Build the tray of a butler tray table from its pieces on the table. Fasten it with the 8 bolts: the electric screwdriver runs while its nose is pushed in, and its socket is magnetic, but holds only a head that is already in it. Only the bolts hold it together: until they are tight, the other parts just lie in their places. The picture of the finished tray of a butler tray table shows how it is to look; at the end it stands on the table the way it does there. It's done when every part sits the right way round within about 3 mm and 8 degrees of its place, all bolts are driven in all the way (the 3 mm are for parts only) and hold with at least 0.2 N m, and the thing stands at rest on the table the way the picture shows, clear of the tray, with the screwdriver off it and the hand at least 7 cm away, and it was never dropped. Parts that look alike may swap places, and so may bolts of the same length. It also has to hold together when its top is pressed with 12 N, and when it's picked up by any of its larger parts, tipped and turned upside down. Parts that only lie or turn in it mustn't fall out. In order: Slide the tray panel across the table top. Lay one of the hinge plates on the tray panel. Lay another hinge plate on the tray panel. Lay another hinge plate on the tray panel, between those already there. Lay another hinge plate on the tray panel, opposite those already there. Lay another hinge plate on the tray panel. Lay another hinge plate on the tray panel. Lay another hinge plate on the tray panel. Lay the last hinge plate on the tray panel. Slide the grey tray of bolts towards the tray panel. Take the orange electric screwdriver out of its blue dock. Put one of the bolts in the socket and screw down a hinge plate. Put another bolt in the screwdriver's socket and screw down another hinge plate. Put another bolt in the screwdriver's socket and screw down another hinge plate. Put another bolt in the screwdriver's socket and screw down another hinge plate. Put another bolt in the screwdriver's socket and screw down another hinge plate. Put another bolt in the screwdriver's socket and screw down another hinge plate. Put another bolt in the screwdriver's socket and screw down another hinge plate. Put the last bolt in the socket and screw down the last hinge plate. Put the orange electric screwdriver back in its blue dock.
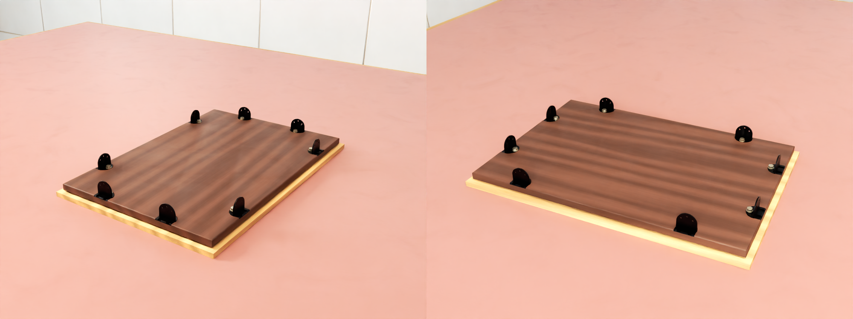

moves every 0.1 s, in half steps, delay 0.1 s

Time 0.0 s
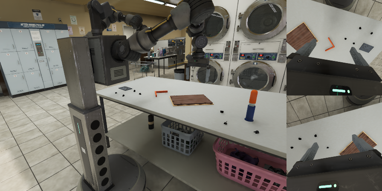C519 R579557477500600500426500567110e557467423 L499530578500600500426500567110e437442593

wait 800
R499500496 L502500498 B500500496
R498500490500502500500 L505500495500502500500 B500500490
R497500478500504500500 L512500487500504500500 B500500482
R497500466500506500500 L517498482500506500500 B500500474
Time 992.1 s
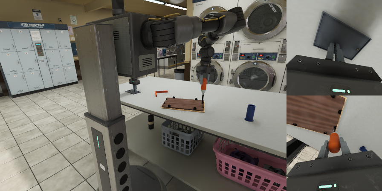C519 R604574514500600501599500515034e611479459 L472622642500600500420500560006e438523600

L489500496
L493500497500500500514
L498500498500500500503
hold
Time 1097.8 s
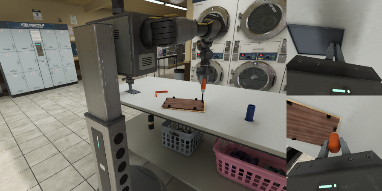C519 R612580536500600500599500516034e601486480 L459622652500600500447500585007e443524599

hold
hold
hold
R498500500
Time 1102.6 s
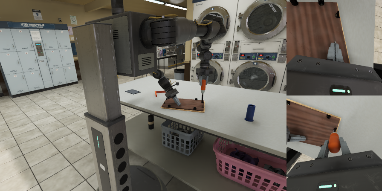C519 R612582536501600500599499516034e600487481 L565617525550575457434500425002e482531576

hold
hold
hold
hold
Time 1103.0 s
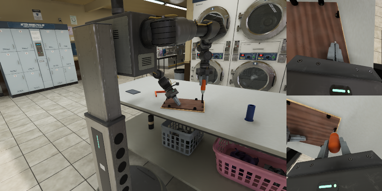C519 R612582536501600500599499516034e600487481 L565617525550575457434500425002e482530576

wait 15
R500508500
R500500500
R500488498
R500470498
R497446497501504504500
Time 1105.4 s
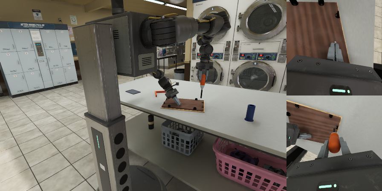C519 R609570534497600502600502510034e604480475 L565617525550575456434500425002e482530576

R436478451515552530500
R428488450514554534500
R426496451510556537500
R424498453509556539500 L498508498
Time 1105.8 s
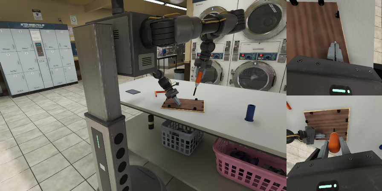C519 R597564525483597515595521478034e613482455 L565617525550575456434500425002e482530576

R426500453505554542500 L498500498
R426502451503552542500 L494488501
R429506456501546541500 L483470506
R433510468501538534500e502538436 L470458515500500500500
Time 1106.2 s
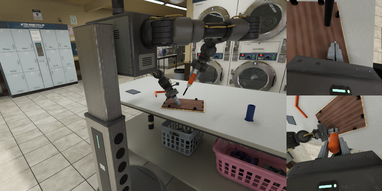C519 R582564516466589530572545447034e618492436 L565616525549575457434500425002e482530577

R443518484500528527500 L457456520
R458524495500518518500 L453462519
R476522503 L461474517
R489518505 L470484513
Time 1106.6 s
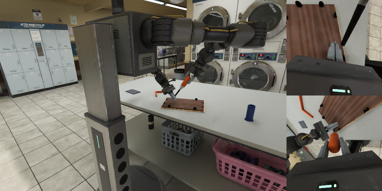C519 R571567511456582538550557435034e617499427 L558608528550575457434500424002e476524584

L483494506
R498504500
L500500500
hold
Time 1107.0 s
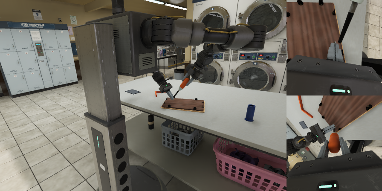C519 R570570512456581538549558434034e617501427 L554606530549575457434500425002e472522588

hold
hold
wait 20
R500498500500500502500
hold
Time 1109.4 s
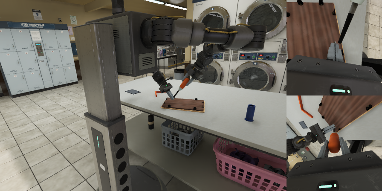C519 R570570512456581538549558434034e617501427 L554606530549575457434500425002e472522588

hold
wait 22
R504500501
R509502504
R512504508
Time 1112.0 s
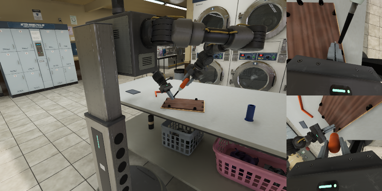C519 R570570512455581538548558434034e617501427 L554606530549575457434500425002e472522588

R510506506
R505504505
R502502502 L498498500
R500500500
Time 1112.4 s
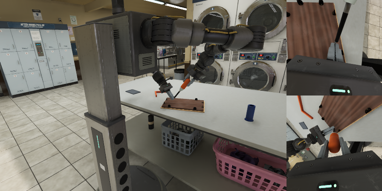C519 R572572514455581538548558434034e617502428 L554606530549575457434500425002e472522588

hold
hold
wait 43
R498498500
R498502502
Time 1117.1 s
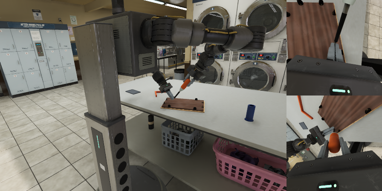C519 R572572514455581538548558434034e617502428 L554606530549575457434500425002e472522588

R497504503
hold
R498500502507490494500
R500498502519466484500
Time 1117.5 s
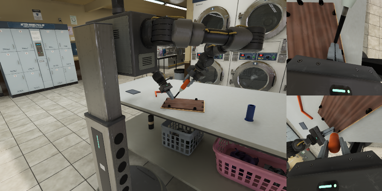C519 R572573514455581538549558435034e617502429 L554606530549575457434500425002e472522588

R500498502533442472500
R498496502541426464500e501486506
R498496502547418461500
R498496500547416461500
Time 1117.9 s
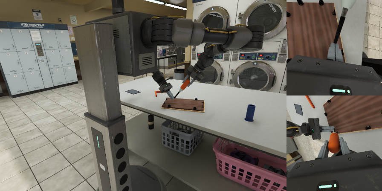C519 R572573515456581538580555475034e617501430 L554606530550575457434500424001e472522588

R498498500547418461500
R498498500545422463500
R498498500538432467500
R500498500529448475500
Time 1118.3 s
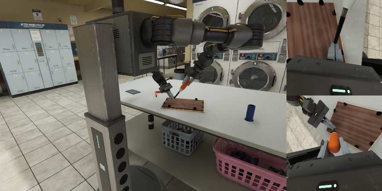C519 R571573515456581538587530538034e617500430 L554606530549575457434500424001e472522588

R500498502519468485500e500490502
R500498502509486494500 Le498506500
hold
hold
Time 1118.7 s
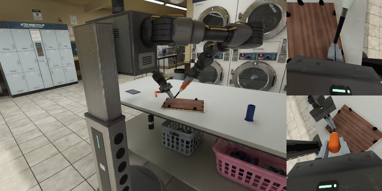C519 R571573515456582537580517558034e617498431 L554606530549575457434500424001e472522587

hold
R500498500
hold
hold
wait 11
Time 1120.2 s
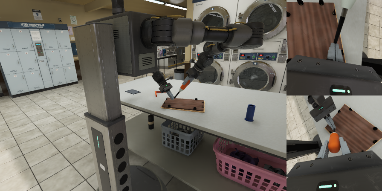C519 R571573515456581537580517557034e617498431 L554606530549575457434500424001e472523588

hold
hold
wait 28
L500500498500500500514
L500500498500500500507
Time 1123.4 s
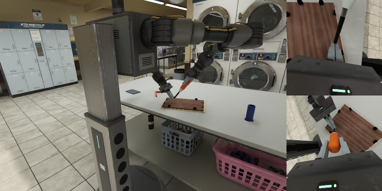C519 R571573515456581537580517557034e617498431 L554606530549575457434500424001e472523588

hold
hold
hold
R503494497 L497494503
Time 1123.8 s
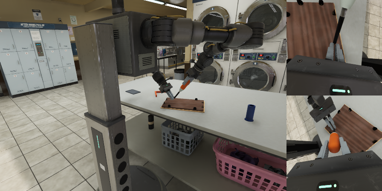C519 R572573515456581538580517557034e617498431 L554606530549575457434500424006e472523588

R507488494 L494486510
R515478495500502498500 L493482516
R523470501495504495500 L495482522
R534470515486508493500 L508496529
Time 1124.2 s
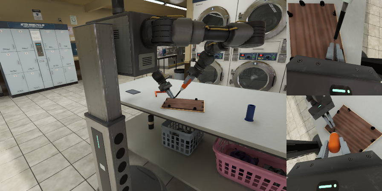C519 R574570514457582538581516557034e618497430 L553603532549575457434500424006e470521589

R546472533481512490500 L524514536
R554482551476516485500 L537534537
R560490567471520482500e481454609 L544546533
R560498575471522480500 L541540526
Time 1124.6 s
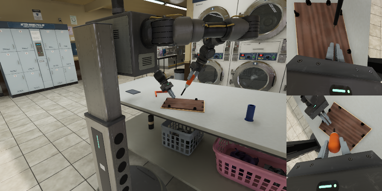C519 R583566521467590529587517547034e617490439 L558607538549575457434499425006e472522588

R560500577472522477500 L531526518
R558502579472524475500 L519510510
R557506580474524475500
R551510575476522477500
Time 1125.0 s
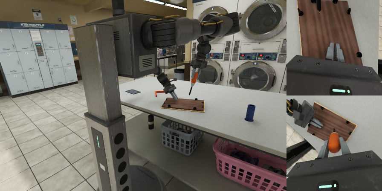C519 R595566537484598513595511529034e609483465 L564612542549575457434499425006e477526584

R547518565481520478500
R535524548486514483500
R525528529491510488500
R515526513
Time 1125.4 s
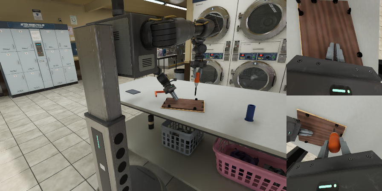C519 R604570549498600502599502517034e595483488 L564612542549575457434500424006e477526584

R507520505499502496500
R500512500
hold
hold
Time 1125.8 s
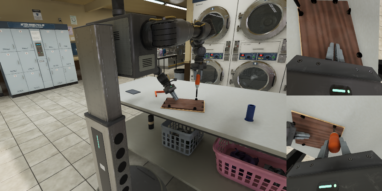C519 R605574550500600501599500515034e591487493 L564612542549575457434500424006e477526584

hold
hold
hold
hold
hold
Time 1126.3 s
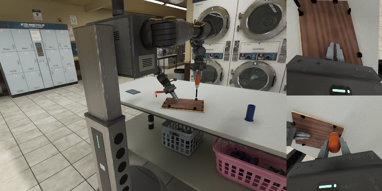C519 R605574550500600501599500515034e591487493 L564612542549575457434500424006e477526584

hold
hold
hold
hold
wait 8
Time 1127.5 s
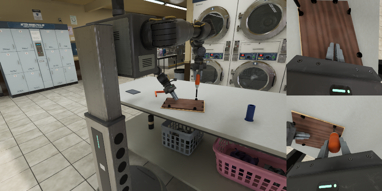C519 R605574550500600501599500515034e591487493 L564612542549575457434500424006e477526584

hold
hold
hold
hold
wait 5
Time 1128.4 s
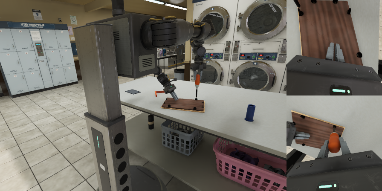C519 R605574550500600501599500515034e591487493 L564612542549575457434500424006e477526584

hold
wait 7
R500500500
R500504500
R498510498
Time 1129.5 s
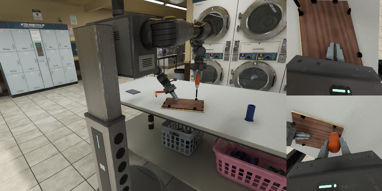C519 R605575550500600501599500515034e591487493 L564612542549575457434500424006e477526584

R498512498
R498512500
R500510502
R500508502
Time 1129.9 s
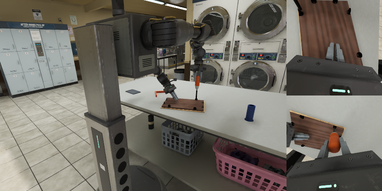C519 R605577550500600501599500515034e591488493 L564612542549575457434500424006e477526584

R500504500
R500502500
hold
R500500498
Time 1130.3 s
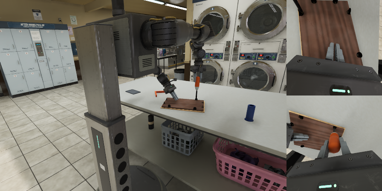C519 R605579550500600501599500515034e590490494 L564612542549575457434500424006e477526584

R500500500
R500500500
hold
R500498500
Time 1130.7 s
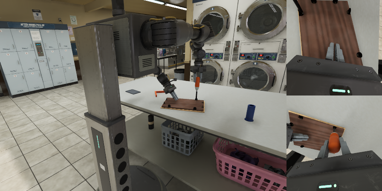C519 R605579550500600501599500515034e590490494 L564612542549575457434500424006e477526584

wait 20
R498502498 L500502498
R498506498 L502508498
R500508498 L502514498
R500508500 L502518498
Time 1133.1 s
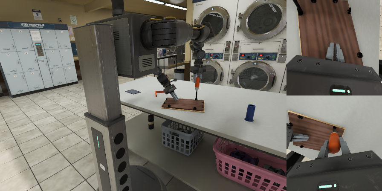C519 R605580550500600501599500515034e590491494 L564613541549575457434500424006e477526583

R500512500 L500520498
R498512498 L500520500
R500512498 L500516500
L500510500
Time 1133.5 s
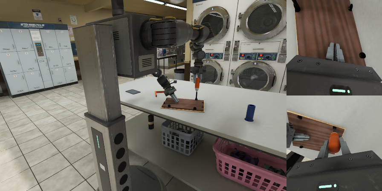C519 R605581550501600501599499515034e590491494 L564617541550575457434500425006e478529581

hold
R500512500
hold
hold
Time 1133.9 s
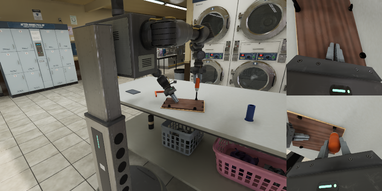C519 R605581550501600501599499515034e590492494 L564617541550575457434500424006e478529581

hold
hold
hold
hold
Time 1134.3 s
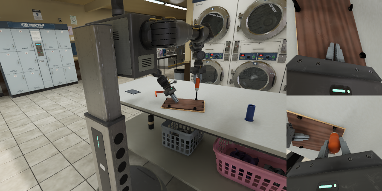C519 R605581550501600501599499515034e590492494 L564617541550575457434500424006e478529581

hold
hold
hold
hold
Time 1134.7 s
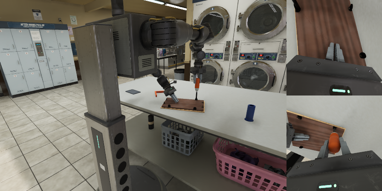C519 R605581550501600501599499515034e590492494 L564617541550575457434500424006e478529581

hold
hold
hold
hold
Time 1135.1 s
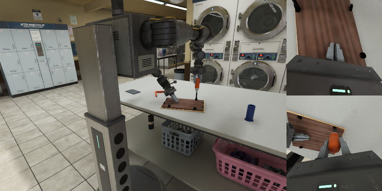C519 R605582550501600501599499515034e590492494 L564617541550575457434500424006e478529581

hold
hold
hold
hold
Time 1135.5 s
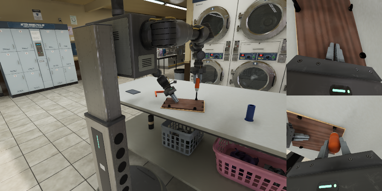C519 R605582550501600501599499515034e590492494 L564617541550575457434500424006e478529581

hold
hold
hold
hold
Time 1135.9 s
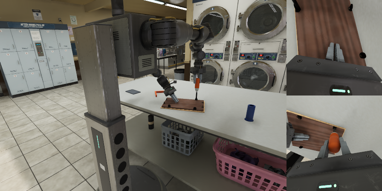C519 R605582550501600501599499515034e590492494 L564617541550575457434500424006e478529581

hold
hold
hold
hold
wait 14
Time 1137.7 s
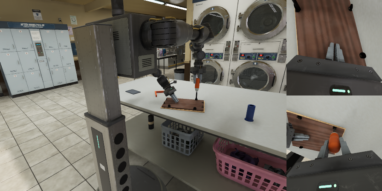C519 R605582550501600501599499515034e590492494 L564617541550575457434500424006e478529581

hold
hold
hold
hold
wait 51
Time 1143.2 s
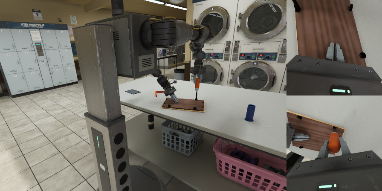C519 R605582550501600501599499515034e590492494 L564617541550575457434500424006e478529581

hold
hold
hold
hold
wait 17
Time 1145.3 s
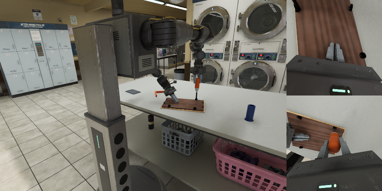C519 R605582550501600501599499515034e590492494 L564617541550575457434500424006e478529581

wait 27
R500500498
R500490498
R501472496
R501450496498500502500
R505436487 L500502500
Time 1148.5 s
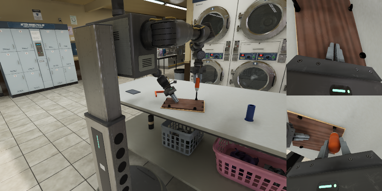C519 R605580550501600501599499515034e591490493 L564617541550575456434500425006e478529581

R513438477e519448475 L498492500
R532448458500502500500 L497472503
R544460439498504500500 L495452507502500502500
R550474421 L480450513503498505500
